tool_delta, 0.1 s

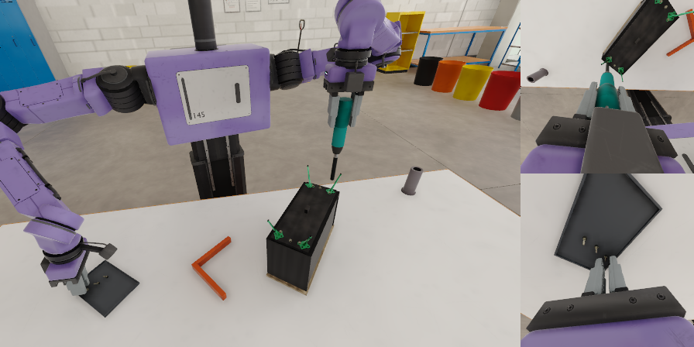R -470 547 330, -19 98 -5, 27 0 -96, 12. L 186 218 537, 0 100 -1, -100 0 1, 37. Base. Camera 1334, -2 56 83, 100 4 0

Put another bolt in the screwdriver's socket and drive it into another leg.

R502499507500499501500 L500500499500500500464 B500500500
